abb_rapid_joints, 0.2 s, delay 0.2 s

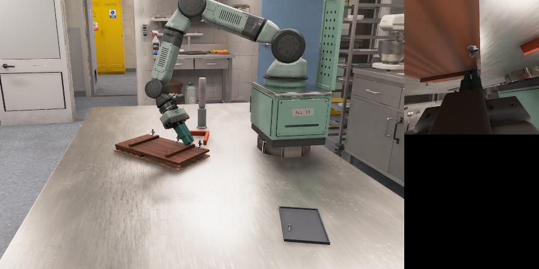R joints 20 63 14 101 15 51 24, 363 0 51, -45 48 -75, -73 -69 -1, 6. Camera 513 1210 443, -16 -94 -29, -99 16 0
MoveAbsJ [19.8,63.1,13.5,101.3,14.5,51.2,23.8], vmax, fine, tool0;
g_MoveTo 6.1;

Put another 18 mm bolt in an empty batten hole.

g_MoveTo 14.1;
